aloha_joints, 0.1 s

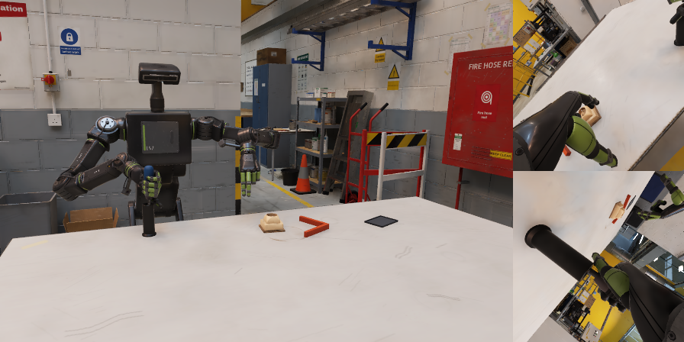R joints 39 31 -43 113 15 -51 -56, 598 -105 151, 95 -22 -22, 18 97 -19, 0, tips 65 96 79, 21 36 80, 5 34 78, -12 32 73, -28 42 73. L joints 69 65 -65 113 65 -66 32, 500 268 121, 0 1 -100, -97 26 0, 96, tips 15 11 123, 23 -104 125, 6 -104 125, -10 -40 66, -21 -40 60. Torso joints 324. Base. Camera 1832 -188 468, -92 35 -19, 35 94 1
[1.206, 1.142, -1.138, 1.968, 1.133, -1.158, 0.567, 1.00, 0.015, 0.011, 0.123, 0.023, -0.104, 0.125, 0.006, -0.104, 0.125, -0.010, -0.040, 0.066, -0.021, -0.040, 0.060, 0.683, 0.549, -0.751, 1.964, 0.270, -0.882, -0.975, 0.00, 0.065, 0.096, 0.079, 0.021, 0.036, 0.080, 0.005, 0.034, 0.078, -0.012, 0.032, 0.073, -0.028, 0.042, 0.073, 0.324, 0.000, 0.000, 0.000]

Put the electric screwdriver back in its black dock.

[1.206, 1.142, -1.138, 1.968, 1.133, -1.158, 0.567, 1.00, 0.015, 0.011, 0.123, 0.024, -0.104, 0.125, 0.006, -0.105, 0.125, -0.010, -0.040, 0.066, -0.021, -0.040, 0.060, 0.676, 0.549, -0.753, 1.956, 0.267, -0.872, -0.974, 0.00, 0.064, 0.096, 0.080, 0.021, 0.036, 0.075, 0.005, 0.036, 0.071, -0.012, 0.034, 0.068, -0.028, 0.041, 0.070, 0.324, 0.000, 0.000, 0.000]
